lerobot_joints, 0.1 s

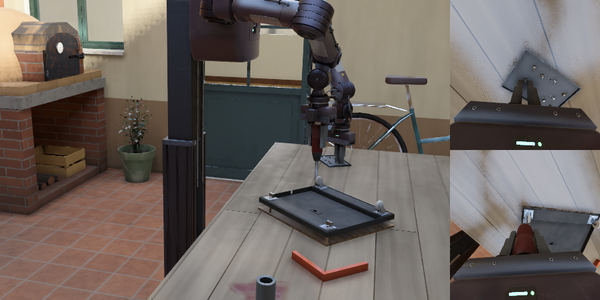R joints 84 22 -114 108 -68 -15 117, 364 -64 947, 3 -2 -100, 84 -54 3, 35. L joints 77 43 -143 76 -27 1 -172, 417 369 775, 2 2 -100, -85 53 -1, 10. Torso joints 879. Base. Camera 518 -1747 1367, -26 93 -26, 96 27 1
{"right_j1.pos": 84.3, "right_j2.pos": 22.5, "right_j3.pos": -113.5, "right_j4.pos": 108.5, "right_j5.pos": -68.1, "right_j6.pos": -14.7, "right_j7.pos": 117.2, "right_grip.pos": 32, "left_j1.pos": 77.1, "left_j2.pos": 43.4, "left_j3.pos": -143.1, "left_j4.pos": 76.4, "left_j5.pos": -27.4, "left_j6.pos": 1.3, "left_j7.pos": -172.3, "left_grip.pos": 9, "t1.pos": 878.6, "forward.pos": 0.0, "left.pos": 0.0, "turn_left.pos": 0.0}

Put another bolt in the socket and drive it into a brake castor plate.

{"right_j1.pos": 84.4, "right_j2.pos": 22.5, "right_j3.pos": -113.4, "right_j4.pos": 108.6, "right_j5.pos": -68.2, "right_j6.pos": -14.7, "right_j7.pos": 117.3, "right_grip.pos": 0, "left_j1.pos": 76.7, "left_j2.pos": 43.0, "left_j3.pos": -143.0, "left_j4.pos": 75.7, "left_j5.pos": -27.3, "left_j6.pos": 1.7, "left_j7.pos": -172.3, "left_grip.pos": 11, "t1.pos": 878.5, "forward.pos": 0.0, "left.pos": 0.0, "turn_left.pos": 0.0}
